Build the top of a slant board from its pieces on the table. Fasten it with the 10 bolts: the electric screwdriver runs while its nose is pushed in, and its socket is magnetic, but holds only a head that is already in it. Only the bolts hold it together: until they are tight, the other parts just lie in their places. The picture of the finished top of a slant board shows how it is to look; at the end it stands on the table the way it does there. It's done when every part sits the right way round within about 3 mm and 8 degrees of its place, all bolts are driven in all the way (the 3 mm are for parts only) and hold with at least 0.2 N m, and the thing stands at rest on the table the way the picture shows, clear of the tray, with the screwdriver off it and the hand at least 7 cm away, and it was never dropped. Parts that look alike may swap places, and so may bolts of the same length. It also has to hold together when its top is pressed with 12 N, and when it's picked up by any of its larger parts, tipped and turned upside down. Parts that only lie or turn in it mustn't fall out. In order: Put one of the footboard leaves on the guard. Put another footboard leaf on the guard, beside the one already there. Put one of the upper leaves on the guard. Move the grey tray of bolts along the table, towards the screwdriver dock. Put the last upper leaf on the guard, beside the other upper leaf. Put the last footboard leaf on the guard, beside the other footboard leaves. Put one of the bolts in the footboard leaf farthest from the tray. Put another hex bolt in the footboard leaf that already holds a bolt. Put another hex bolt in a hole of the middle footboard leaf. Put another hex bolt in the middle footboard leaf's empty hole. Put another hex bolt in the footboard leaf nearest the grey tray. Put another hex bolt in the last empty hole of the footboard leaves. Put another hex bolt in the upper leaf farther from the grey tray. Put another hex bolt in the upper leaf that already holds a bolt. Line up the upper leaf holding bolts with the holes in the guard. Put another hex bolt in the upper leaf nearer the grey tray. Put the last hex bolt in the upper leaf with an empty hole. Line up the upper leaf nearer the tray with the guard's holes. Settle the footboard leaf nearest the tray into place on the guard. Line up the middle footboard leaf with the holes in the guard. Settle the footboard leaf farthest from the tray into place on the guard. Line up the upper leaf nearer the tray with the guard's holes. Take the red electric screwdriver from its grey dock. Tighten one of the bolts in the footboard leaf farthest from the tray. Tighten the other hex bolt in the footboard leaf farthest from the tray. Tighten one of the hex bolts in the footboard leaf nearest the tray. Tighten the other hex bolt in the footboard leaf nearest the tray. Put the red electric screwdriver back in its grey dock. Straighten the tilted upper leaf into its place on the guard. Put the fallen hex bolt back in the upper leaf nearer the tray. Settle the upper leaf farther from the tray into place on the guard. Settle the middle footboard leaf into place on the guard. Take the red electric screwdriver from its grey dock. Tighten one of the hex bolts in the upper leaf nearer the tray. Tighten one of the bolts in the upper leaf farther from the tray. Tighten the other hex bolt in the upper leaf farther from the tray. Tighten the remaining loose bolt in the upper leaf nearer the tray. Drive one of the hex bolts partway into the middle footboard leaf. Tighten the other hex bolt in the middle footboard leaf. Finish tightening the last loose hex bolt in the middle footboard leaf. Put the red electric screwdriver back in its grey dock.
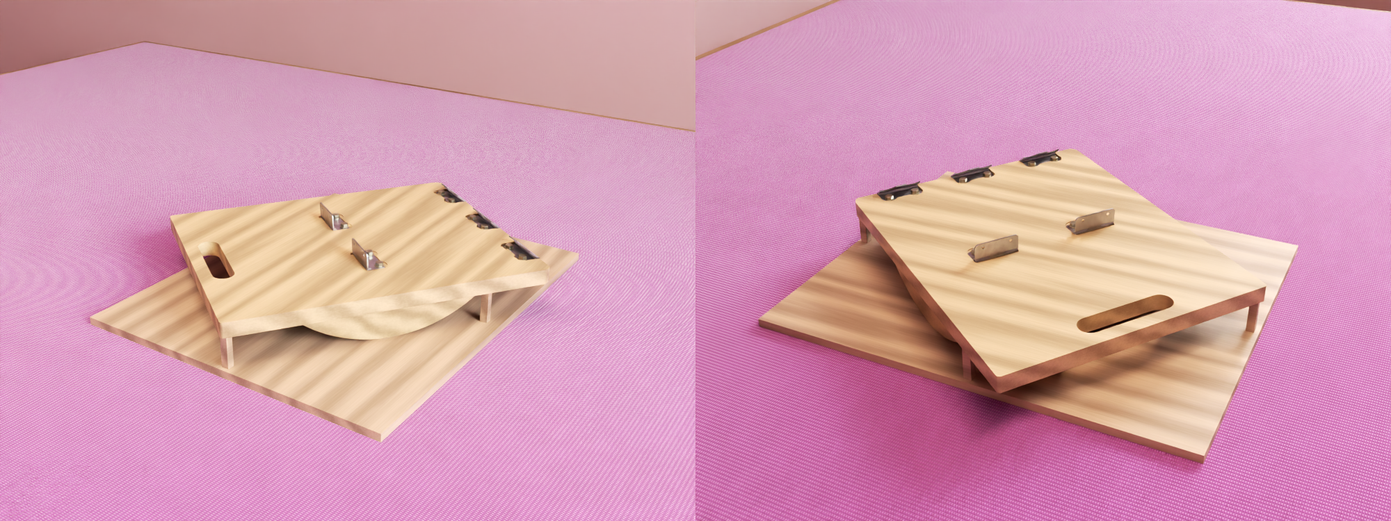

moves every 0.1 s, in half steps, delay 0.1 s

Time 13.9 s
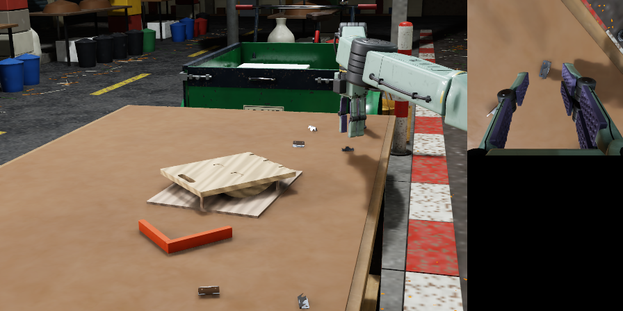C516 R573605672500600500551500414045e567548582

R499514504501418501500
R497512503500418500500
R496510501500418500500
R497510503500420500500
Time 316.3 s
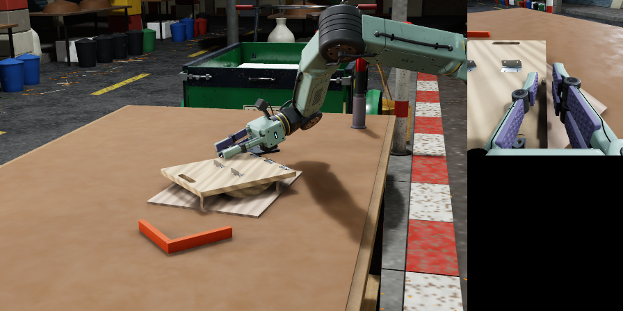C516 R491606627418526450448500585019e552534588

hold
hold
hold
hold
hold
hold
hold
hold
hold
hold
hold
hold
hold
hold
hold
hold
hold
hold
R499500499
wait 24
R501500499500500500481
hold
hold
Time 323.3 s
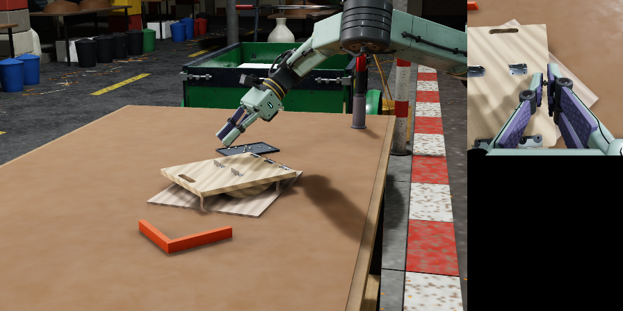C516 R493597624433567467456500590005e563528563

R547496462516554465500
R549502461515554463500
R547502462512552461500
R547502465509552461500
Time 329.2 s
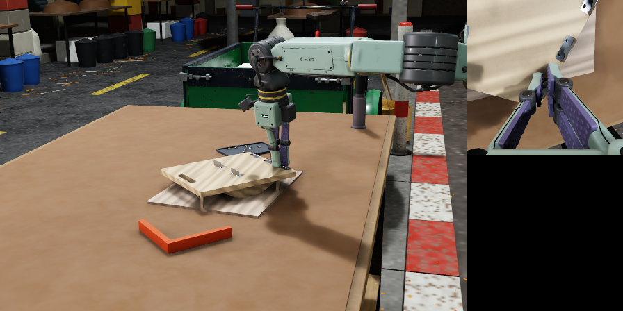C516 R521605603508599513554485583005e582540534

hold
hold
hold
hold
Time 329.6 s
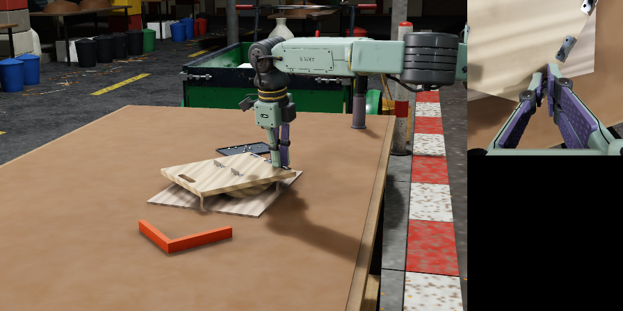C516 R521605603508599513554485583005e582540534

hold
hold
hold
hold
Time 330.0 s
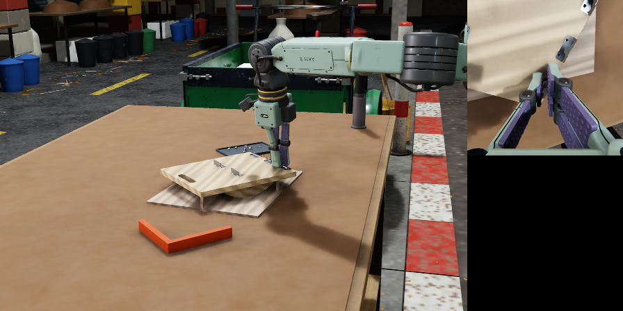C516 R521605603508599513554485583005e582540534

hold
R499500499500500500514
R499500499500500500503
hold
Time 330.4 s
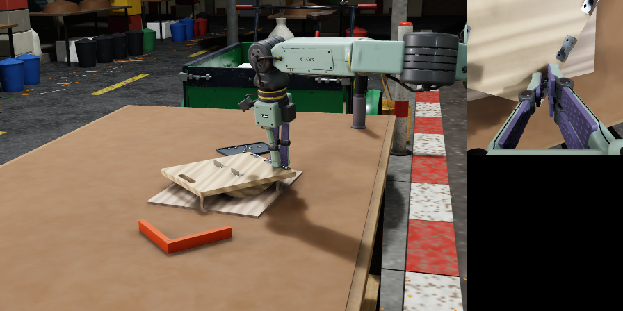C516 R520605603508599513554485583010e582540534

hold
hold
R501498501
R501494501
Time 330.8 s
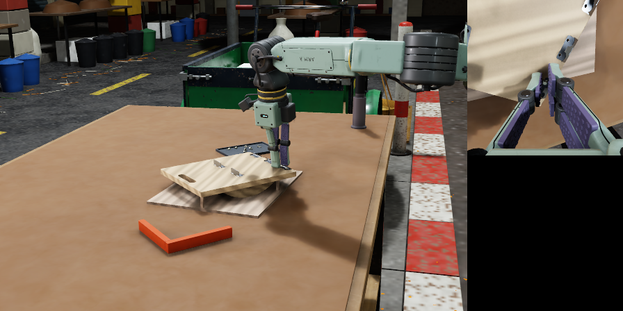C516 R521605603508599513554485583008e582540534

R500490500
R499488499500500500522
R499486499
R500486500500500500540
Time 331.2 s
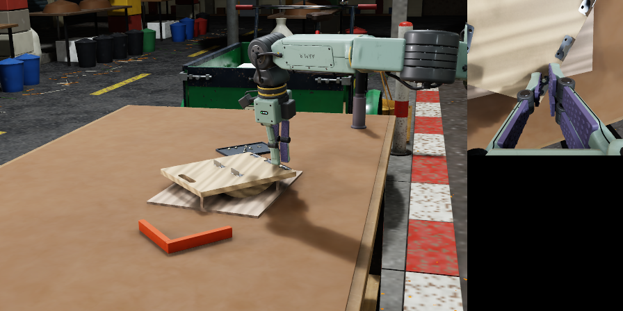C516 R520603603508599513554485583013e582539534

R500488500500500500540
R500490500
R499492501
R499494501
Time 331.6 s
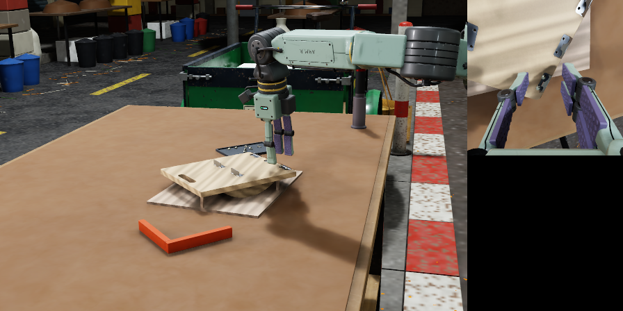C516 R521600603508599513554485583049e583538534

hold
hold
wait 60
R500498500500500500464
R500488508500506500500
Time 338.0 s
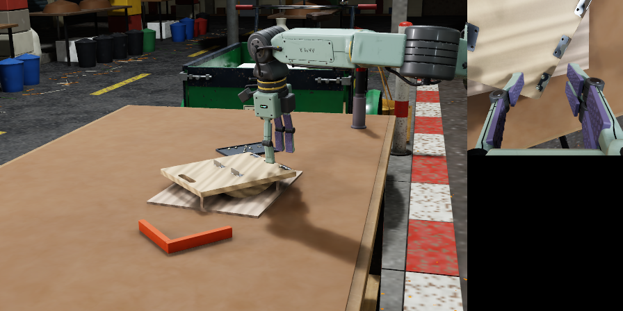C516 R520600603508599513554485583057e583538535

R497478520499514501500
R494482540499530501500
R488492559497546503500
R484498569497554503500
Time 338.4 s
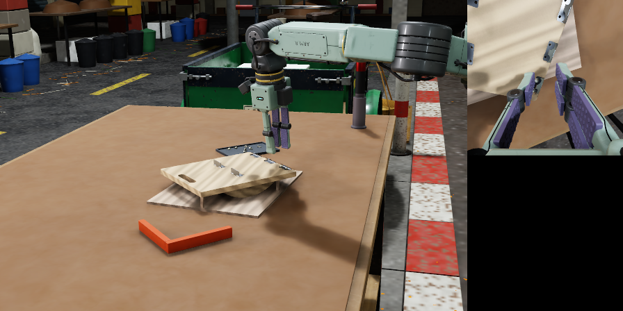C516 R519596609509599511566486574024e579536538

R484498569497556503500
R484496572497558503500
R482498573499556504500
R481500575499556504500
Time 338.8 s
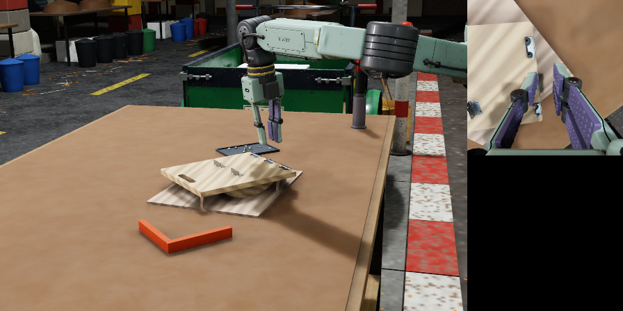C516 R516596624511599505590488541022e568537550

R482502576499556504500
R483502575500556506500
R485502573500556506500
R485498571500556506500
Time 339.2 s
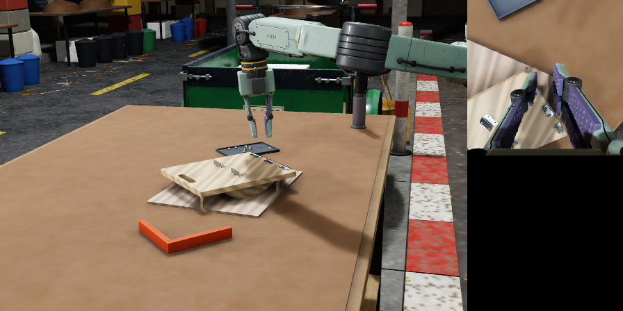C516 R512596640509600500600491502022e559538564

R485496571501556504500
R485498573503556506500
R485500571503556506500
R485500571503556506500
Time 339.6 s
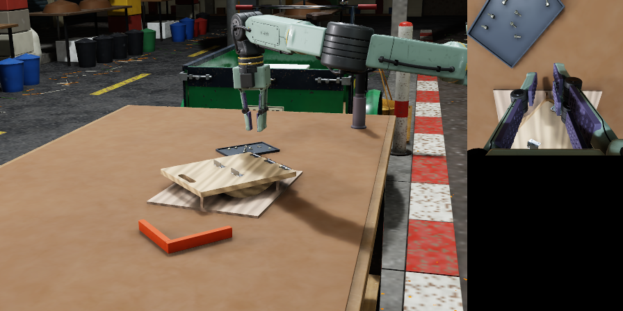C516 R509596655505600498592494462022e554539578

R482498573503556506500
R482498576504556504500
R483502575503554503500
R486516566503548503500
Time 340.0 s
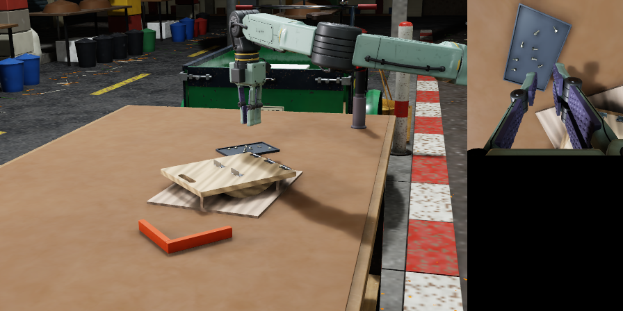C516 R505595670502600498569498428022e551540592

R491536554503540503500
R494552531503524503500
R497560514
R497554503501502501500
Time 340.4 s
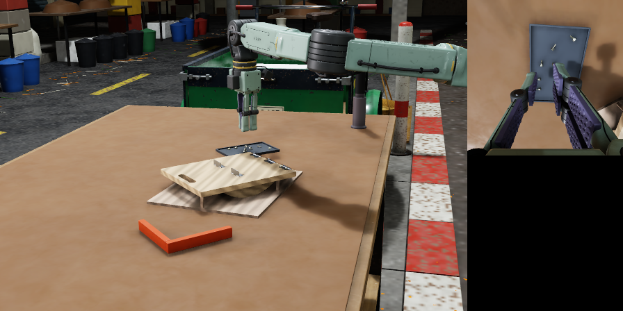C516 R504604680500600499550499413022e549544602

R499544501
R500524500
R500510500
hold
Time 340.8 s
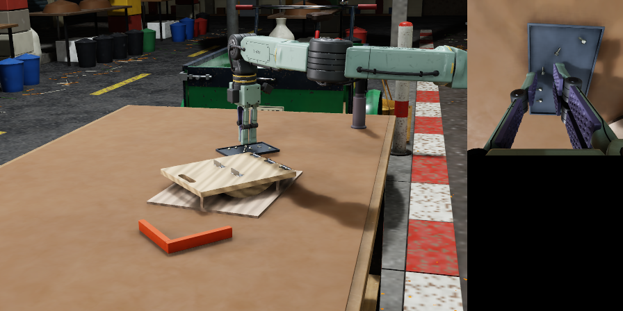C516 R503611680500600500549500413022e549549602

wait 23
R501502501500502500490
R508506506500508500500
R513510510500514500500
R511514509500514500500
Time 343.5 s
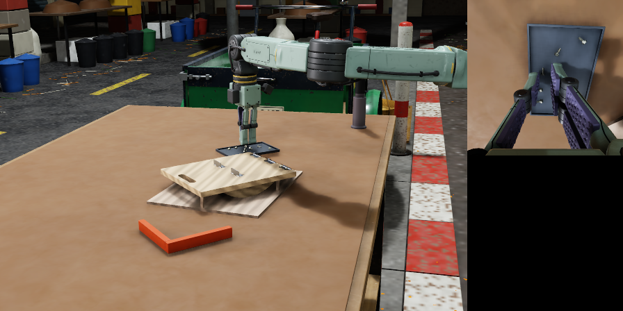C516 R504612681500600500547500412011e549549602

R506516506500508500500
R501516501
R500512500
R500506500
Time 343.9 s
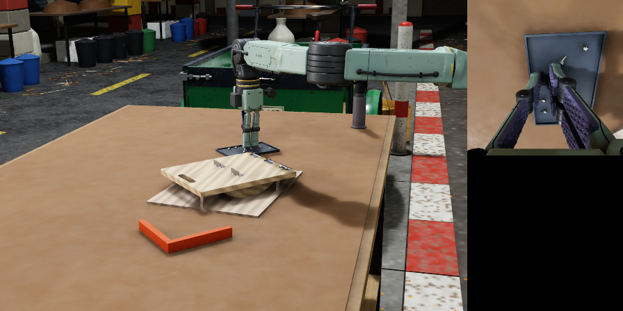C516 R506615682500600500541500409012e549551603

R500502500500500500494
hold
hold
R499496501
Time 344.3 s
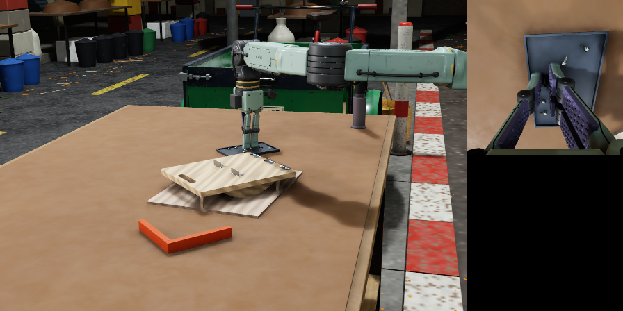C516 R506615682500600500541500409007e549551603

hold
R500502500
hold
hold
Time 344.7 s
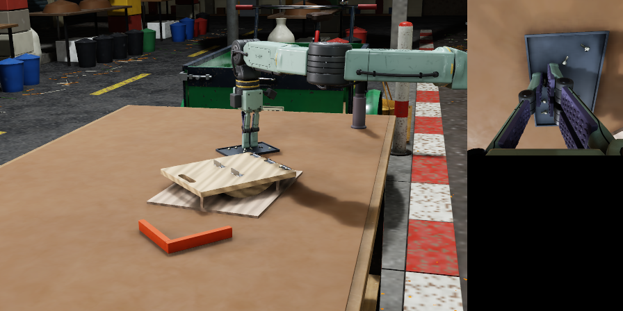C516 R506615682500600500541500409006e549551603

hold
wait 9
R500482497
R500458494
R496432487500492500500
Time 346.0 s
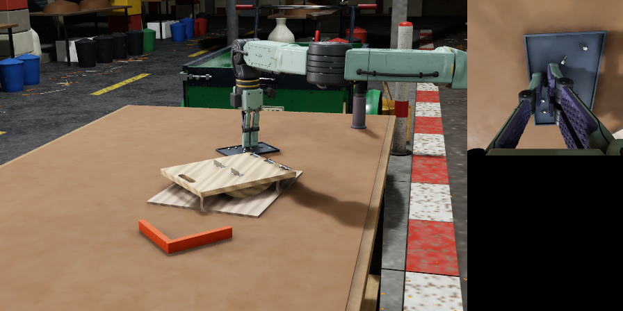C516 R505613682500600500541500409006e549551602

R489422480500480500500
R485438470500460500500
R486470463500440500500
R485492459500426500500
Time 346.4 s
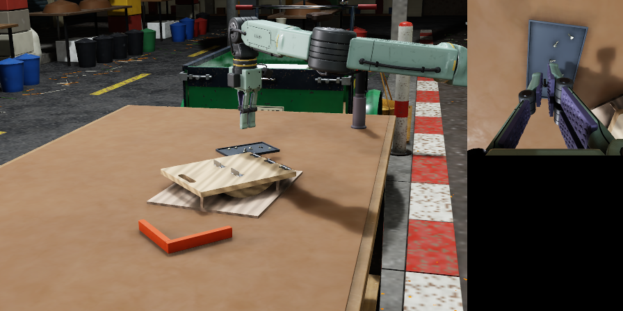C516 R503600677500600500560500420006e549543600

R485498459500422500500
R484500457500422500500
R484502457499422499500
R484502457500424497500
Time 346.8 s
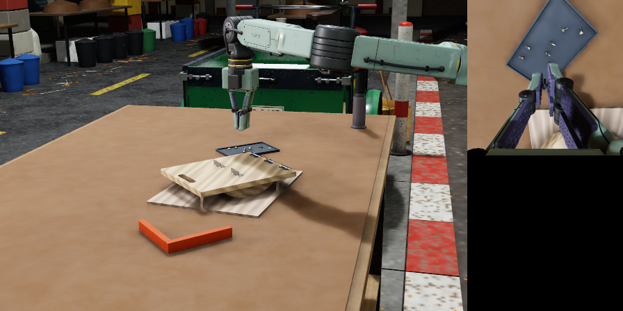C516 R500599668499600500593501464006e550542593

R484500455500422500500
R485498453500420500500
R485498453500420500500
R484500455500422500500
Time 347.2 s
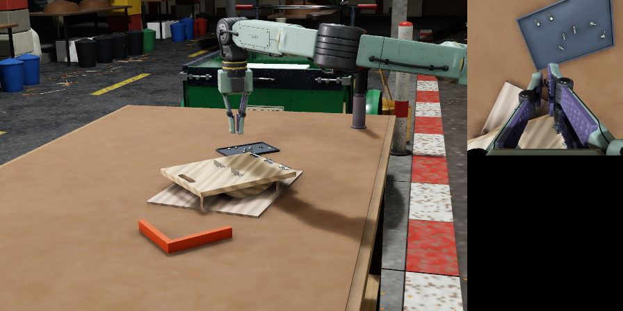C516 R497599658500600500598500520006e551540587

R482502453499422501500
R482502453500422500500e506502472
R484502452500424500500
R484500449500422500500
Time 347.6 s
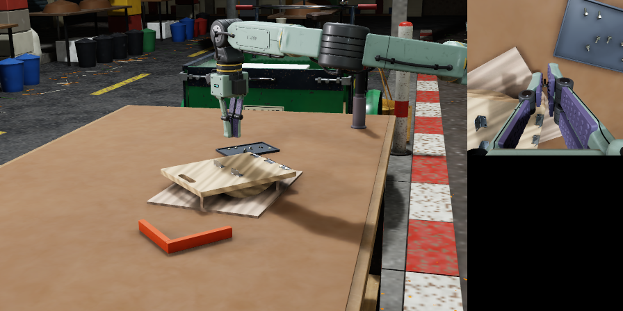C516 R493599649500600500571500570006e553540581

R485498450500422500500
R485498450500422500500
R487498449500420500500
R487500449500422500500
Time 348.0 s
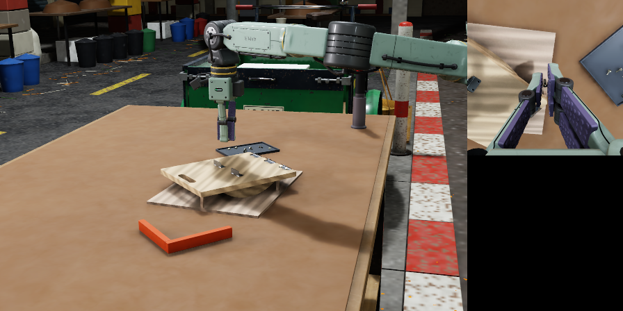C516 R490599638500600500522500598006e554539575

R488500450500422500500
R486502452499424499500
R488504456499430499500
R491514465499446501500
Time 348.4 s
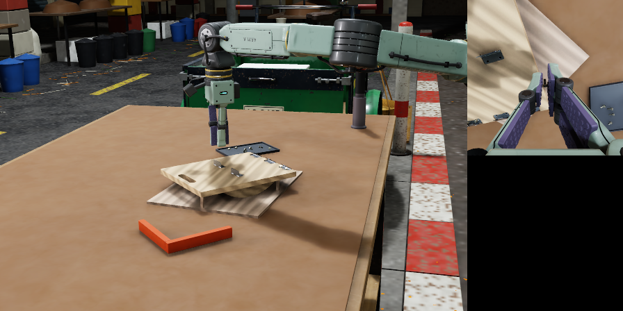C516 R487599627500600500467500594006e557537570

R496524479499470501500
R499520493500488500500
R499510499500496500500
hold
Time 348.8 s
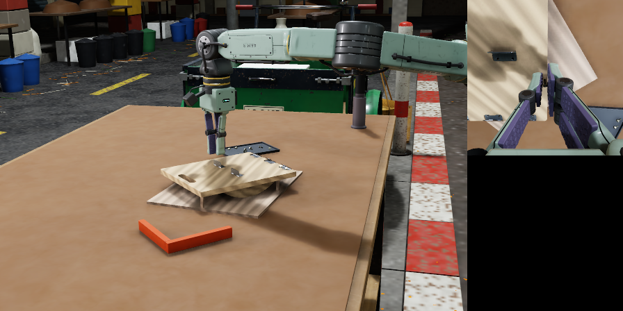C516 R486603624500600500448500586006e557538568

hold
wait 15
R500504500
R503512500
R503516500
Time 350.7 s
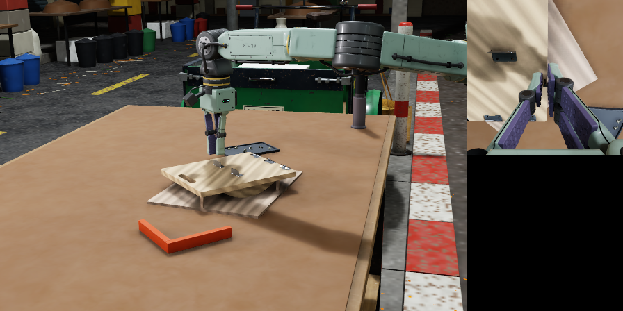C516 R486603623500600499448500586006e557538568

R503512500
R500506500
R500502500
R500502500500500500512
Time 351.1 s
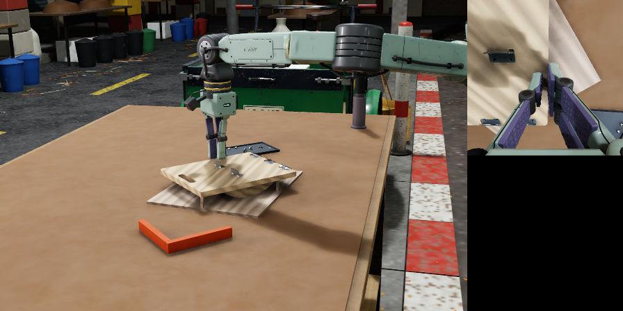C516 R487606623500600499448500586006e557539568

hold
hold
hold
R501502501496500507500
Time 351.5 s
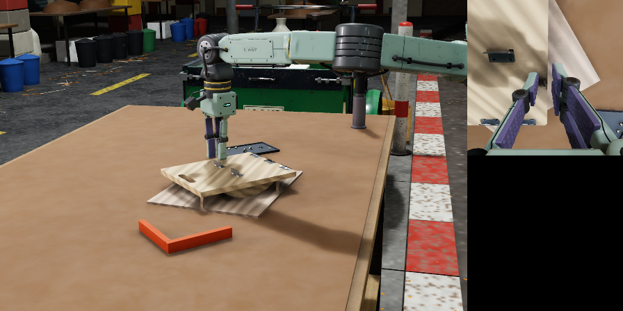C516 R487606624500600499448500586018e557539568

R503498503487500524500
R506498503474500542500
R508496506461500560500
R513498507455500572500e508454514
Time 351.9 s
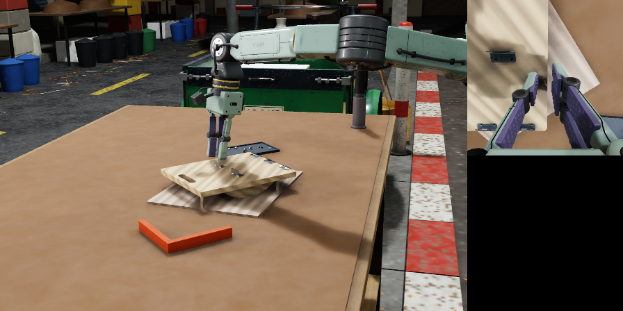C516 R487605624483598490448500585019e559534566

R514500509454500576500e493484530
R511504509454500576500
R507506510454500576500
R507508510458500569500
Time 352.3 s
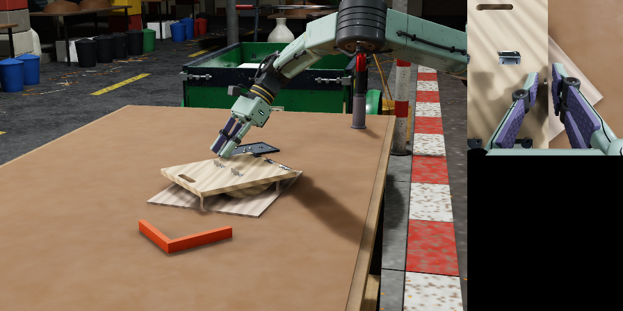C516 R490605625437568461448501585019e558528572

R507508507468500553500
R504506504480500534500
R501502501491500514500
hold
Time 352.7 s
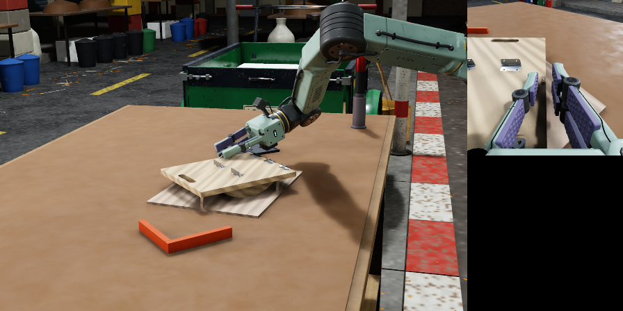C516 R491607627418528451448500586019e553533587

hold
hold
hold
hold
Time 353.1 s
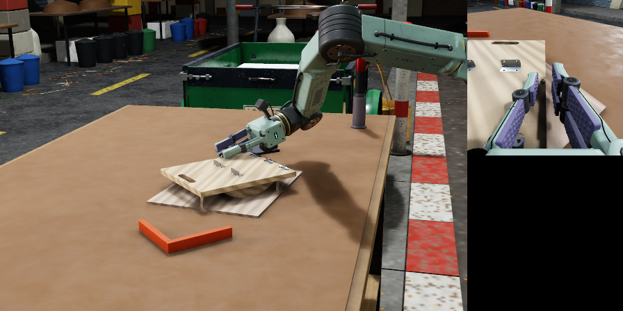C516 R491607627417526450448500586019e552534588

hold
hold
hold
hold
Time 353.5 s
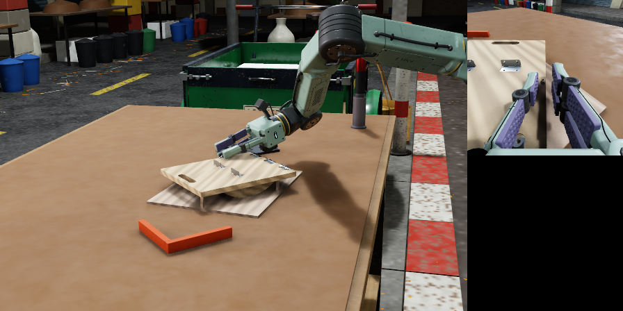C516 R491607627417526450448500586019e552534588

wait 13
R499500499
hold
R499500499
hold
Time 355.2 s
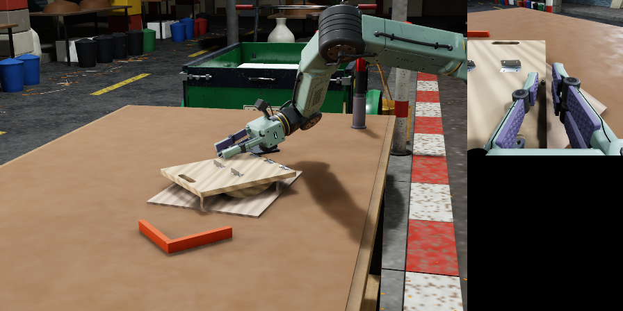C516 R491607627417526450448500586019e552534588

hold
hold
hold
hold
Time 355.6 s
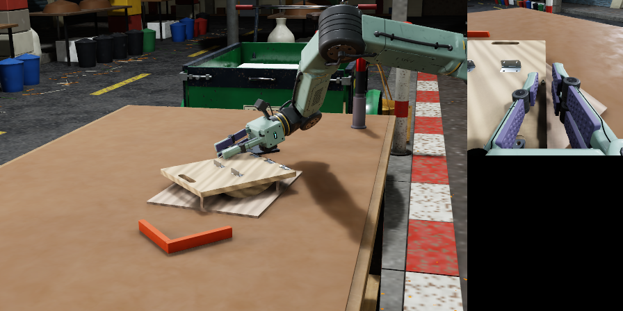C516 R491607627417526450448500586019e552534588

hold
hold
hold
hold
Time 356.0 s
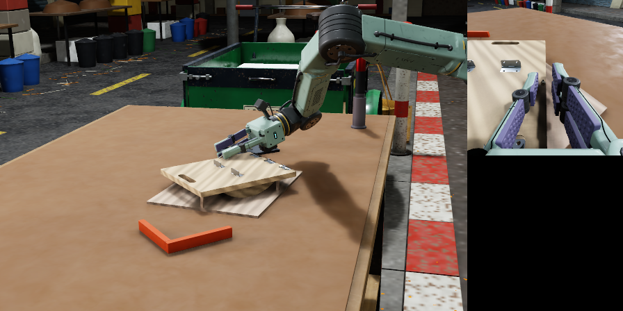C516 R491607627417526450448500586019e552534588

hold
hold
hold
hold
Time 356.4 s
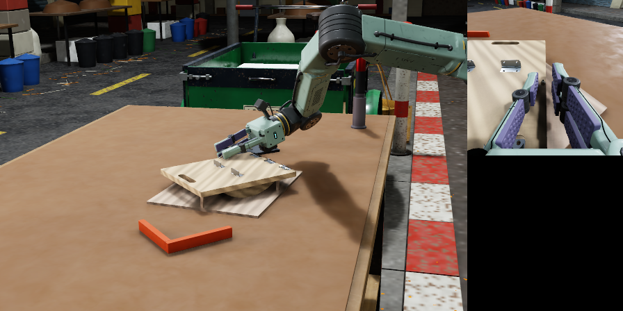C516 R491607627417526450448500586019e552534588

hold
hold
hold
hold
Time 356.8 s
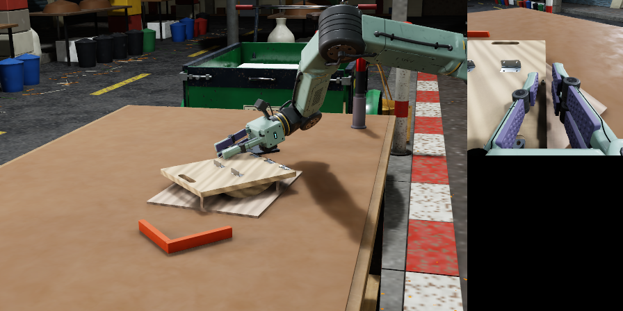C516 R491607627417526450448500586019e552534588

hold
hold
hold
hold
hold
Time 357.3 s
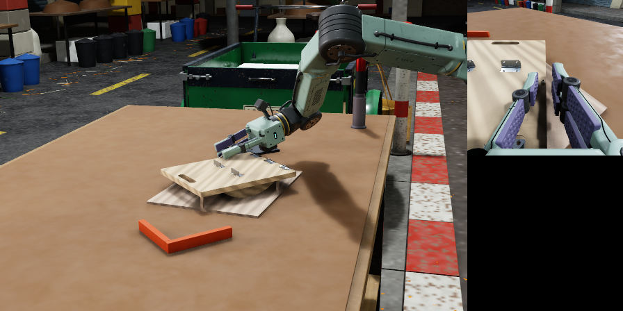C516 R491607627417526450448500586019e552534588

hold
R500500497
hold
hold
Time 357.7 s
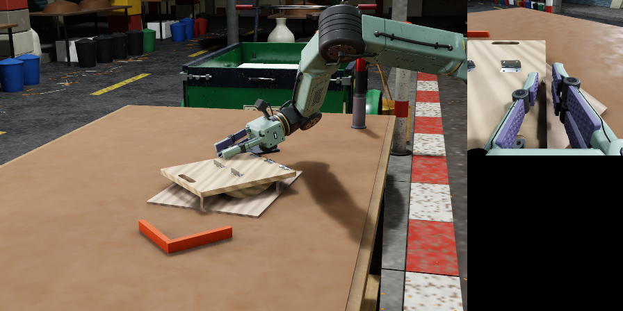C516 R491607627417526450448500586019e552534588

hold
hold
hold
hold
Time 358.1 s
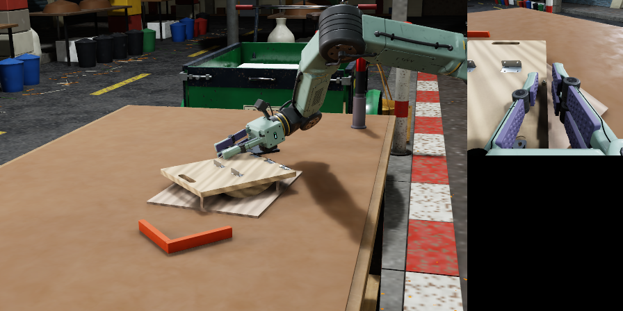C516 R491607626417526450448500586019e552534587

hold
hold
hold
hold
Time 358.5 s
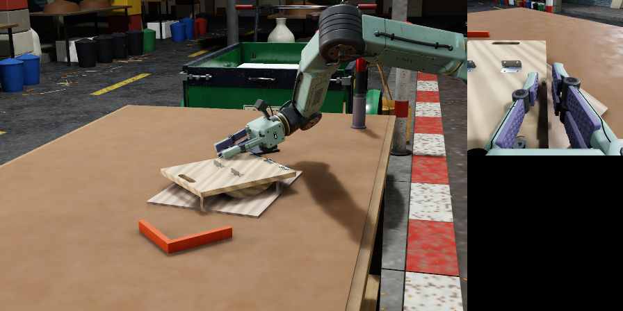C516 R491607626417526450448500586019e552534587

hold
hold
hold
hold
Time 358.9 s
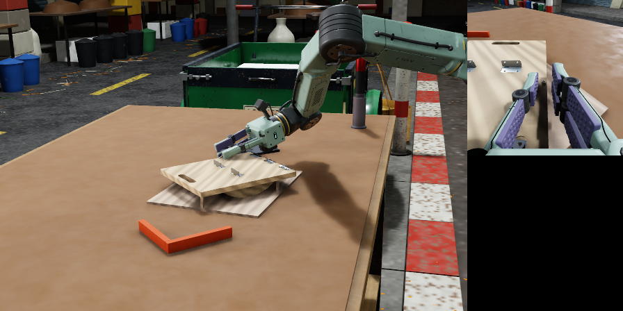C516 R491607626417526450448500586019e552534587

hold
hold
hold
hold
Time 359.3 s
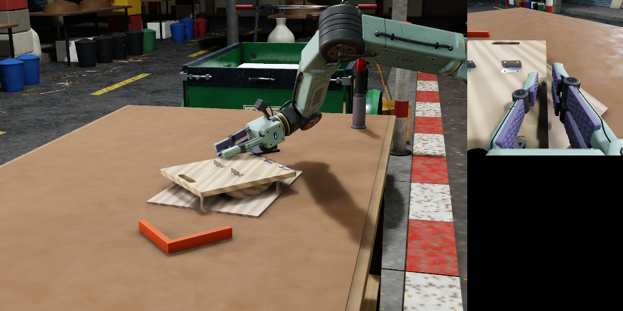C516 R491607626417526450448500586019e552534587

hold
hold
hold
hold
